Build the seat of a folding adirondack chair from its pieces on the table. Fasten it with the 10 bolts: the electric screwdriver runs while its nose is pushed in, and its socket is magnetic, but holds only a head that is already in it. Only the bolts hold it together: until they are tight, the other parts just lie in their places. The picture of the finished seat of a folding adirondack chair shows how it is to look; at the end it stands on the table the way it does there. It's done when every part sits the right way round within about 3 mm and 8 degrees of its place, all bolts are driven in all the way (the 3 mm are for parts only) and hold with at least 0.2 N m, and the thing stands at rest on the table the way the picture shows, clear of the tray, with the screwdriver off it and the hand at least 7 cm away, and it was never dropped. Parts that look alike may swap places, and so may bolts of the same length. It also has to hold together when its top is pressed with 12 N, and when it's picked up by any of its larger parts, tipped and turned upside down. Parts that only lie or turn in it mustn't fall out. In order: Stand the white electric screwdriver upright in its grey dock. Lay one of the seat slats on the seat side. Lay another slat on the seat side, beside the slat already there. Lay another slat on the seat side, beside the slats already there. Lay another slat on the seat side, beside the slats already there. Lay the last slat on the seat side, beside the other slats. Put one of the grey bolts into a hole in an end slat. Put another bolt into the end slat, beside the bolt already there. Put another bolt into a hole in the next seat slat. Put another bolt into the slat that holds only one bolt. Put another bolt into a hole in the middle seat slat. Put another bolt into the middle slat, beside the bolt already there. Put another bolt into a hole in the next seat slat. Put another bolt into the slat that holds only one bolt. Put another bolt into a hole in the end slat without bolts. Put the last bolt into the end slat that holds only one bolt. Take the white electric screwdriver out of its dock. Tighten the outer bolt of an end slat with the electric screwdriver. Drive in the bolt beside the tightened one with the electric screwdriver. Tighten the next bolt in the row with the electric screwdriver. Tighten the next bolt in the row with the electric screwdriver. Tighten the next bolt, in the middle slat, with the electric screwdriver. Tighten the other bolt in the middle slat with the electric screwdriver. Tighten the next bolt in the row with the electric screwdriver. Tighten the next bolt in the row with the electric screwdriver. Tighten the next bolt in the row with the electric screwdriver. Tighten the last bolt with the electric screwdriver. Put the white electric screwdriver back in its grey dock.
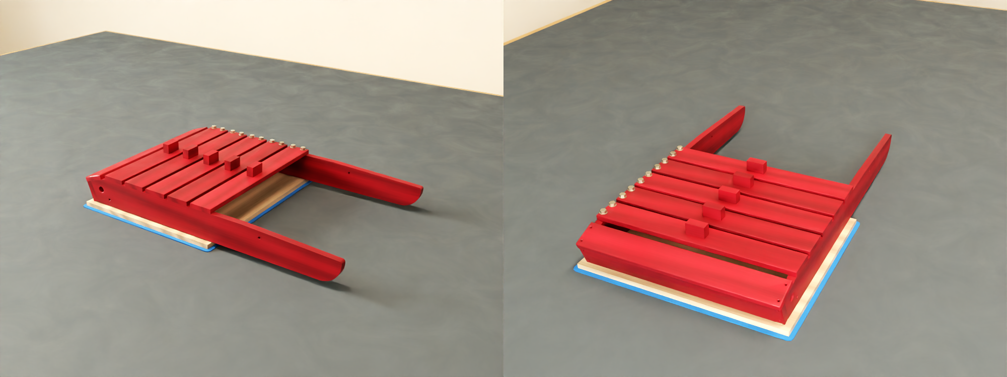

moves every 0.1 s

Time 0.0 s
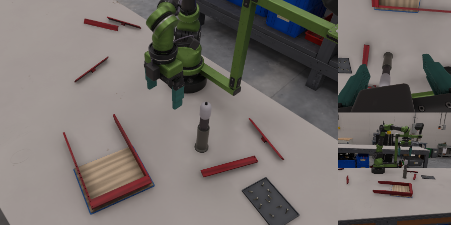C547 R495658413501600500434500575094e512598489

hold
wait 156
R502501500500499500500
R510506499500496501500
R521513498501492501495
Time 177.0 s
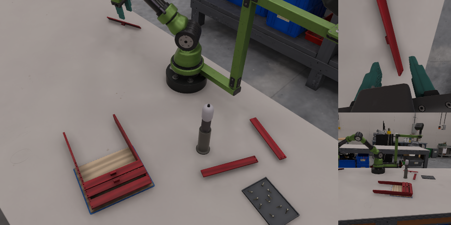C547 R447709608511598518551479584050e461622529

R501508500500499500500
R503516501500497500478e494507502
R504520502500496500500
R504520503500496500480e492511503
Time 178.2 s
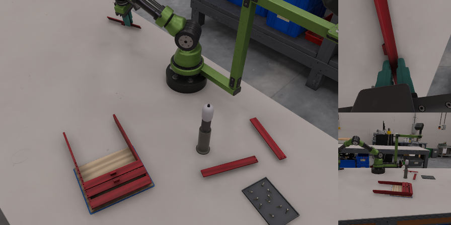C547 R450724611510598518546479586012e454632532

hold
hold
R500501499
hold
hold
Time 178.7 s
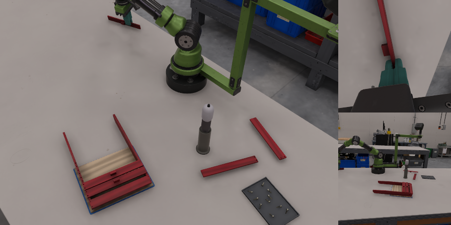C547 R450723611510598518546479586004e454632532

hold
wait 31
R500496500
R499485499
R494476493497496498500
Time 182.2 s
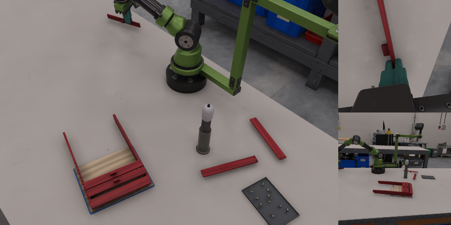C547 R449719610510598518546480587004e455630531

R486474479489488494500
R480475467482482490500
R477477461479479488500
R477478457478477488500e498504501
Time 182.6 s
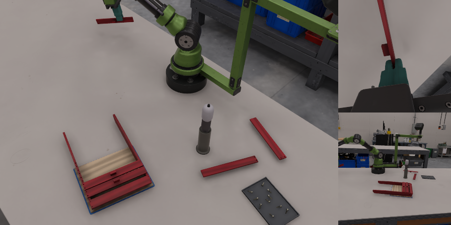C547 R441709596522597497518499598004e457627530

R478478454478476488500
R479478451478476488500
R481479451478476488500
R483482451479475488500
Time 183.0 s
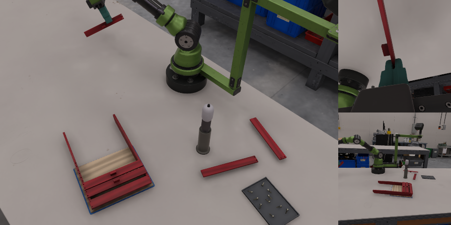C547 R432699575543588479485530594004e456629529

R485485449480475488500
R488489447480474489500
R492492448481474489500
R496496449482474490500
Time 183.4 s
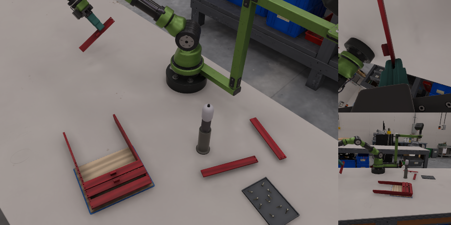C547 R427695553565572478459558570004e453631525

R498502448483474491500
R501506449484475492500
R504509452485475493500
R506513454486476494500e497502472
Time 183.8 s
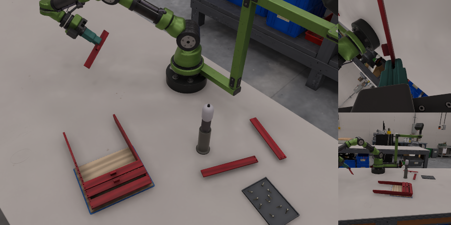C547 R428698531579560490446576536004e451632515

R507518455488477496500
R508522456489479497500
R510524458490480499500
R512526460490481500500
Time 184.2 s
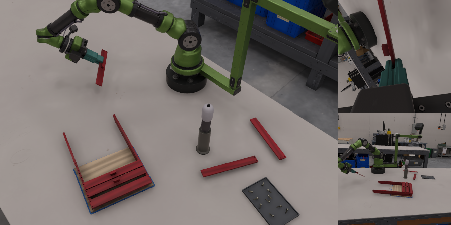C547 R432708512582557507443582505004e450633503

R513528464491483501500
R511527473493487501500
R505523483496493501500
R500520491498497501500
